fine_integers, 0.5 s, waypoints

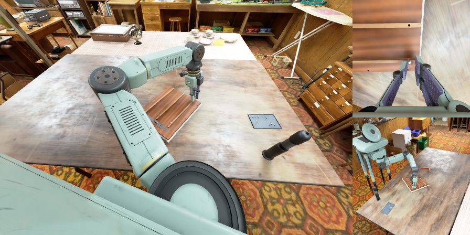R 738 88 819, -3 -13 -99, 94 -34 1, 18. Base. Head 19 53. Camera 226 24 1298, 56 19 -80, 32 -95 0
73817,8802,81893,24993,17460,-1596,1798,0,0,0,3258,9320

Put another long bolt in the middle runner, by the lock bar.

74187,-8494,82561,29529,9569,-1099,1908,0,-1,-1,3257,9320
